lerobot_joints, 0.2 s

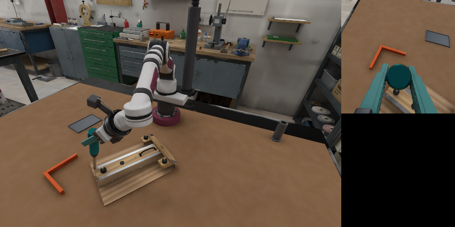R joints -17 52 58 -83 111 -102, 499 -37 227, -4 -77 -63, -100 1 5, 34. Camera 785 337 599, -78 -30 -55, -39 92 4
{"j1.pos": -16.6, "j2.pos": 52.5, "j3.pos": 57.6, "j4.pos": -83.3, "j5.pos": 111.3, "j6.pos": -102.5, "grip.pos": 43}

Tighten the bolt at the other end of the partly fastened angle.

{"j1.pos": -15.3, "j2.pos": 50.2, "j3.pos": 59.6, "j4.pos": -79.7, "j5.pos": 108.1, "j6.pos": -101.5, "grip.pos": 31}
